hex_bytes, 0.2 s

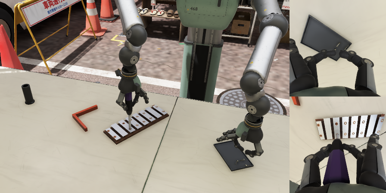R -60 660 924, -3 100 6, 76 -2 65, 21, tips 0 -21 144, 23 87 142, 0 17 144, -23 78 145. L 390 758 752, 3 100 6, 69 2 -72, 6, tips 0 13 129, 23 -102 129, 0 -11 131, -23 -102 129. Base. Camera 808, 0 56 83, 100 -1 0

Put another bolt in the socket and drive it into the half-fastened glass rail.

7FE807808800800800F36800800800800800800800800800800800800800800800800800800F3C800800800800800800800800800800800800800800800
